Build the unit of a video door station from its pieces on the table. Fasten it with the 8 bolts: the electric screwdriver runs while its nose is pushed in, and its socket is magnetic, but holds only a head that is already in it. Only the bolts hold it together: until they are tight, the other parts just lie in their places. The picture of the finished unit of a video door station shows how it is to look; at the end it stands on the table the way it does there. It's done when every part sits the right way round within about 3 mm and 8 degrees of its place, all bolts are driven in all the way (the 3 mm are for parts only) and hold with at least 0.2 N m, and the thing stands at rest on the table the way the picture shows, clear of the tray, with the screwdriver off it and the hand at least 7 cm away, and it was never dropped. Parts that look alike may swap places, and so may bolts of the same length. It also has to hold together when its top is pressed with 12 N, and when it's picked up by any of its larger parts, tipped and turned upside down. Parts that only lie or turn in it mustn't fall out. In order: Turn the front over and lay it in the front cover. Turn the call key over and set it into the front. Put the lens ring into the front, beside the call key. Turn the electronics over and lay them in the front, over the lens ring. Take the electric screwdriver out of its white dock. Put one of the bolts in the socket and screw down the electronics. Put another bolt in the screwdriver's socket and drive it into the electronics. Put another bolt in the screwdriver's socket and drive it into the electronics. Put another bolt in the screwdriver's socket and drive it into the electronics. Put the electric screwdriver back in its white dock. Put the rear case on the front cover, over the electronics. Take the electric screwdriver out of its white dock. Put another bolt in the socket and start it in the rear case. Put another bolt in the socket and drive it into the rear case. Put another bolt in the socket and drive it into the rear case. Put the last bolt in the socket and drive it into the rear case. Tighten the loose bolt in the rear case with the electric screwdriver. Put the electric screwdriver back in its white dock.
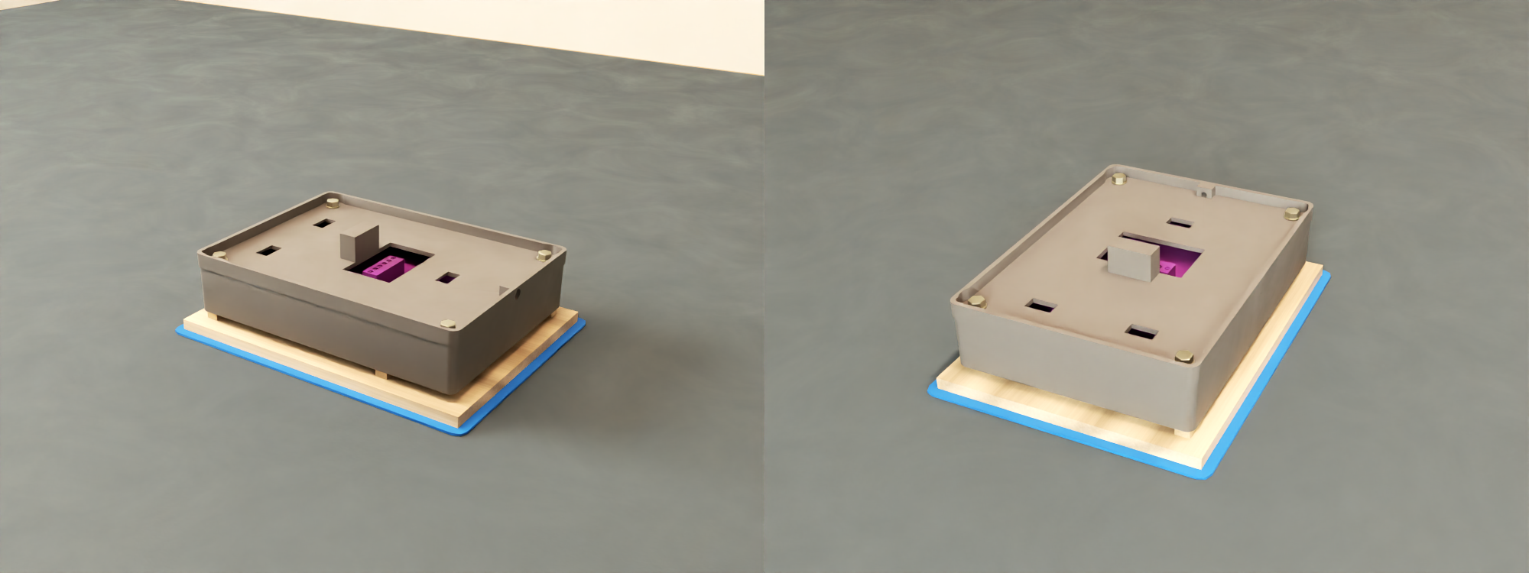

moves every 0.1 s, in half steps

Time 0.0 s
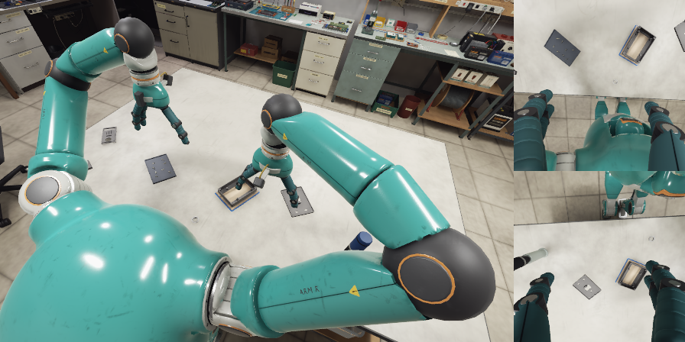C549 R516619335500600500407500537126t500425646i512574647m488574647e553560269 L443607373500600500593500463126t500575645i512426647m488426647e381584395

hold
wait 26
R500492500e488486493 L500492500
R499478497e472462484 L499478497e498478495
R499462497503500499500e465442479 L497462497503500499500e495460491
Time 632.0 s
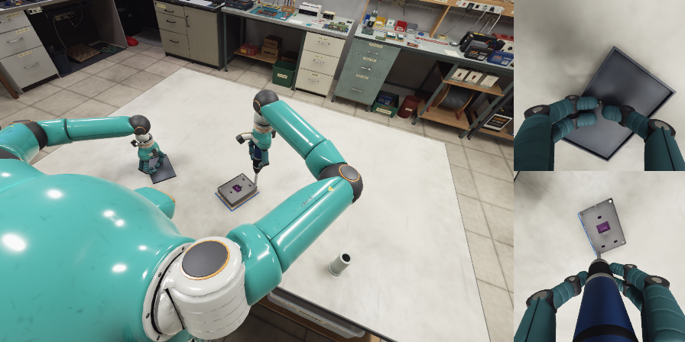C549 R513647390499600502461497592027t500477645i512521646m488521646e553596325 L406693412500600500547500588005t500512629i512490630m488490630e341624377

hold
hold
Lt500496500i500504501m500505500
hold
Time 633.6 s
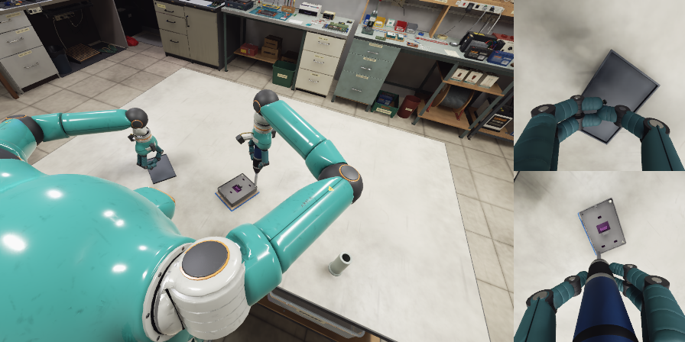C549 R513647390499600502461497592027t500477645i512521646m488521646e553596325 L406686412500600500547500588000t500506628i512496630m488496630e339621378

hold
hold
hold
hold
L500500500
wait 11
L500498500
L500492500
L500482500500498500500
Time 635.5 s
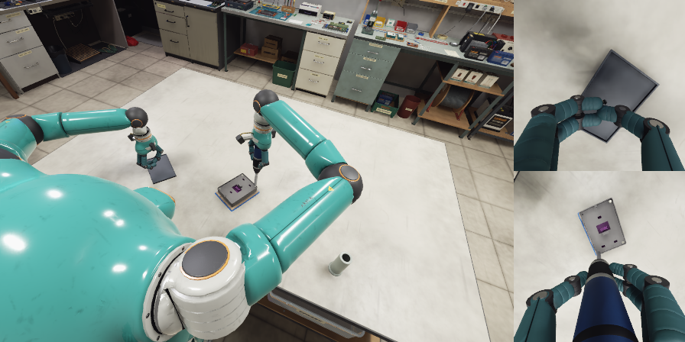C549 R513647390499600502461497592027t500477645i512521646m488521646e553596325 L406685412500600500547500588000t500506628i512496630m488496630e339620378

L503474499499488497500
L507470499496478494500
L514472497493462491500
L520474498492448488500
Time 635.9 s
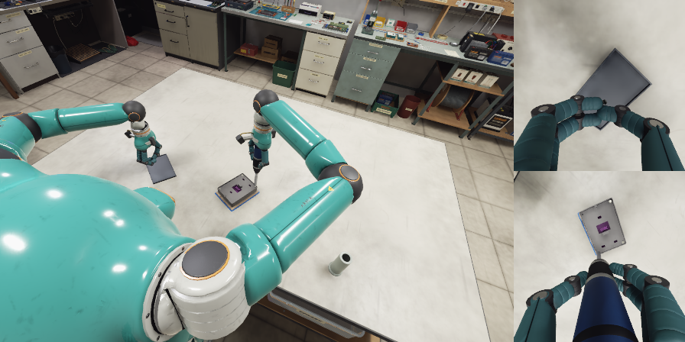C549 R513647390499600502461497592027t500477645i512521646m488521646e553596325 L408679411504600498532501595000t500506628i512496630m488496630e339619379

L525480497488438486500
L526482496486434486500
L526484494484432487500
L528484495481432488500
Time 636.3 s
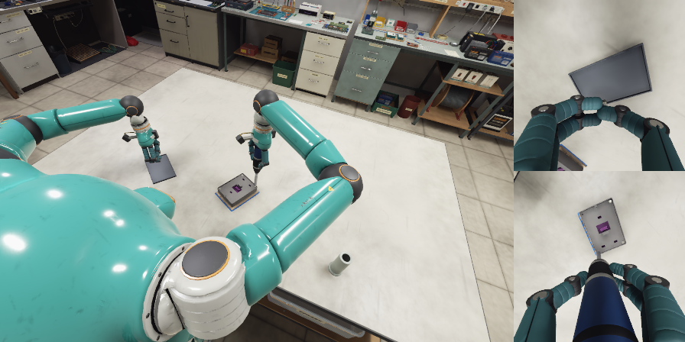C549 R513647390499600502461497592027t500477645i512521646m488521646e553596325 L414675410516598493484510598000t500506628i512496630m488496630e339621378

L528486496477432488500t500498499
L528486496476432490500
L526484494473432491500
L526484494472434490500i500502500
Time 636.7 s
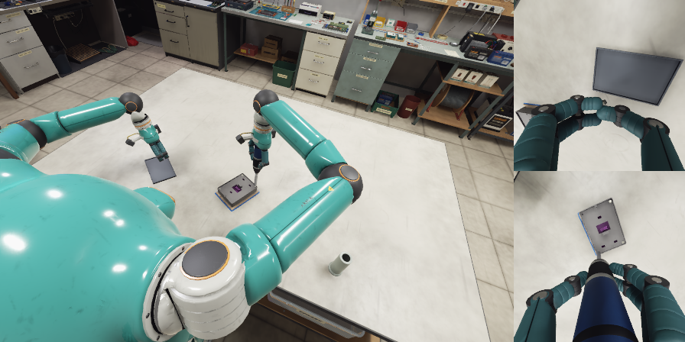C549 R513647390499600502461497592027t500477645i512521646m488521646e553596325 L420671409529595487440528574000t500505628i512496630m488496630e340624377

L526484496471434492500
L528484496468436493500
L528484496466436494500i500502499m500502499
L528484495464438493500t500497499
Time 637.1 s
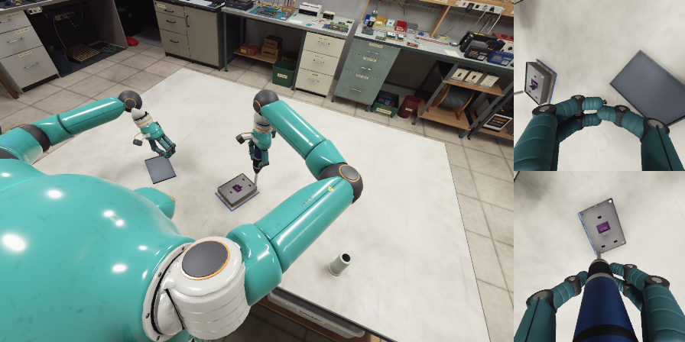C549 R513647390499600502461497592027t500477645i512521646m488521646e553596325 L426668408541589483415545529000t500506628i512496630m488496630e342627376

L526484494461440495500t500497498m500503499
L526484496458440496500t500496498i500503498
L528486495458440497500
L528486495455442499500
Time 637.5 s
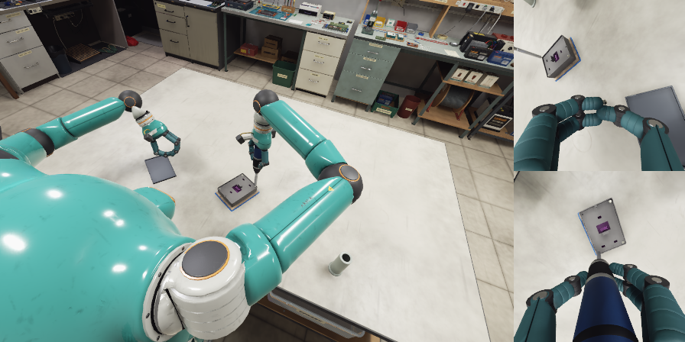C549 R513647390499600502461497592027t500477645i512521646m488521646e553596325 L433664407553582478416548475000t500505629i512496630m488497630e343631375

Ri500476490 L526484496452446500500
L526484494451446499500
L528484495451448499500
L528486496450450501500
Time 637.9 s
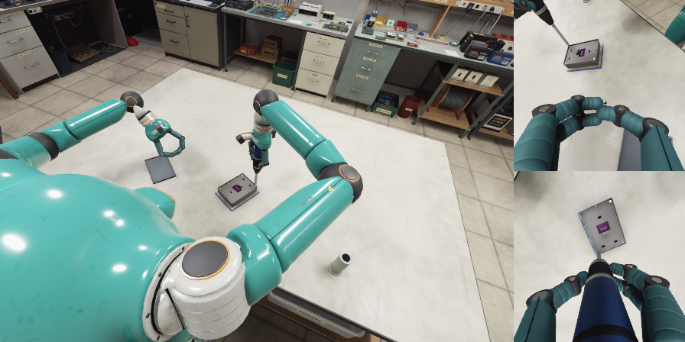C549 R513647390499600502461497592027t500477645i512521646m488521646e553596325 L439660406563573474436530429000t500505629i512496630m488497630e345634375

L528484496447452502500
L528484495445452503500
L526486494443454502500
L526486494440456503500
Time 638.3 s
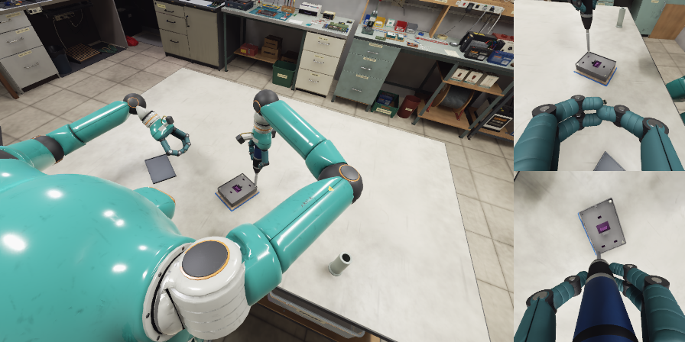C549 R513647390499600502461497592027t500477645i512521646m488521646e553596325 L445657405572562470466494406000t500505629i512496630m488497630e348636374

L526486494440460503500
L528486495440462503500
L528486495439464505500
L528488495444468505500
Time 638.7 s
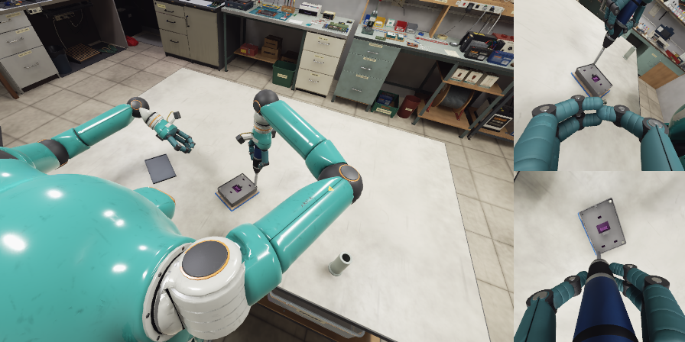C549 R513647390499600502461497592027t500477645i512521646m488521646e553596325 L452653404580550467495451413000t500505629i512496630m488497630e351639374

L532492492453476504500
L533498488464482502500
L534504486480490502500
L531508487491496501500
